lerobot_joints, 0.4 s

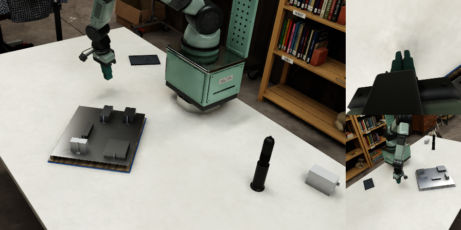R joints 17 52 -26 118 34 26 106, 279 -287 832, -18 0 -98, -11 99 2, 6. Camera 1040 1033 1687, -54 -62 -57, -78 62 7
{"j1.pos": 17.2, "j2.pos": 51.8, "j3.pos": -26.3, "j4.pos": 118.2, "j5.pos": 34.1, "j6.pos": 25.8, "j7.pos": 105.8, "grip.pos": 6}

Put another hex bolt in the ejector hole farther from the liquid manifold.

{"j1.pos": 26.6, "j2.pos": 44.6, "j3.pos": -4.6, "j4.pos": 125.9, "j5.pos": 37.2, "j6.pos": 11.1, "j7.pos": 87.5, "grip.pos": 5}
